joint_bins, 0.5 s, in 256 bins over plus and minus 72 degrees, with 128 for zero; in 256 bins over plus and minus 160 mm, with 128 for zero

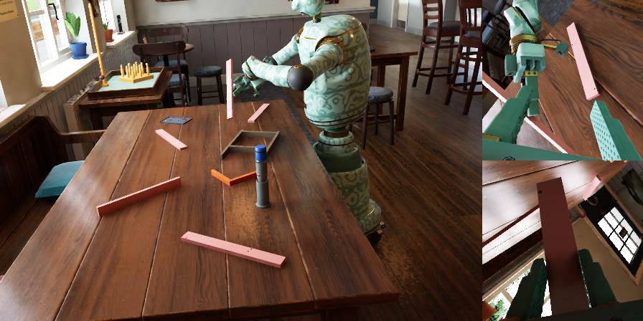R joints 52 50 -66 121 30 -22 66, 509 -53 153, 57 78 -25, -65 62 44, 34. L joints 89 58 -82 124 135 -49 86, 410 65 232, -6 -86 -51, -45 48 -75, 62. Torso joints 256. Base. Camera 568 2024 683, -4 -92 -39, -100 7 -6

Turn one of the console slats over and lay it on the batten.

112 118 135 133 84 123 101 55 128 128 128 128 128 128 128 144 128 128 128 128
